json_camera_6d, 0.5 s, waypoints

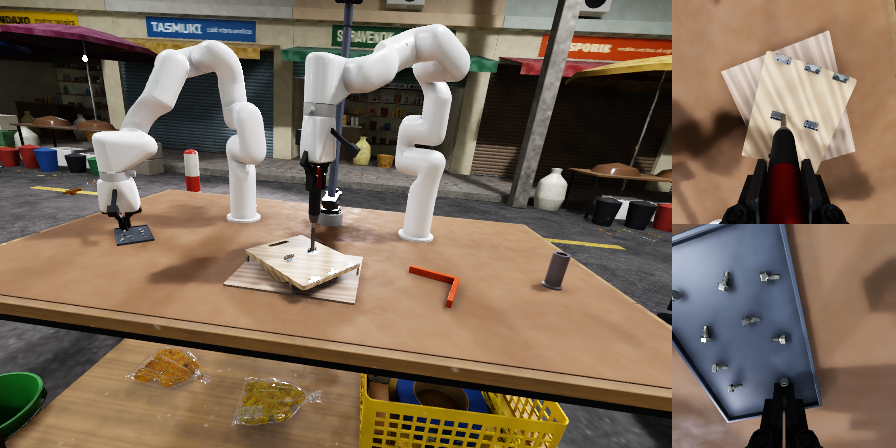R -680 -4 1003, -12 89 43, -93 6 -37, 2. L -49 -109 778, -7 95 31, -47 24 -85, 30. Camera 391, 7 -95 -32
{"right": {"position": [-0.680, -0.004, 1.003], "rotation": [0.356, 0.445, -0.822, -0.927, 0.057, -0.371], "gripper": 0.002}, "left": {"position": [-0.049, -0.109, 0.778], "rotation": [0.880, 0.204, -0.428, -0.469, 0.239, -0.850], "gripper": 0.030}}

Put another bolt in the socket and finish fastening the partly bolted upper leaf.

{"right": {"position": [-0.680, -0.004, 1.003], "rotation": [0.356, 0.446, -0.821, -0.927, 0.058, -0.370], "gripper": 0.000}, "left": {"position": [-0.051, -0.107, 0.778], "rotation": [0.880, 0.205, -0.428, -0.469, 0.240, -0.850], "gripper": 0.015}}
